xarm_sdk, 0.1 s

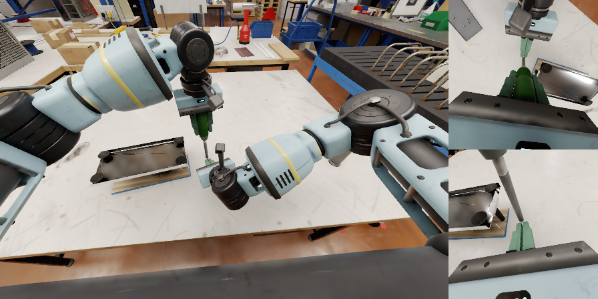R 518 26 93, 79 28 -54, 34 -94 0, 2. L 537 32 238, 0 0 -100, -27 96 0, 31. Base. Camera 196 -6 536, 65 -5 -76, -8 -100 0
right.set_servo_cartesian([517.9, 25.7, 93.2, 179.7, -57.5, 20.1])
right.set_gripper_position(13)
left.set_servo_cartesian([537.2, 31.8, 238.1, 179.8, 0.1, -164.3])
left.set_gripper_position(237)
base.move(0.0, 0.0, 0.0)

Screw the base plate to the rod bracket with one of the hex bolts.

right.set_servo_cartesian([518.1, 26.1, 94.8, 179.7, -57.8, 20.1])
right.set_gripper_position(1)
left.set_servo_cartesian([536.2, 31.0, 237.2, 180.0, -0.2, -177.2])
left.set_gripper_position(7)
base.move(-0.1, -0.1, 0.0)
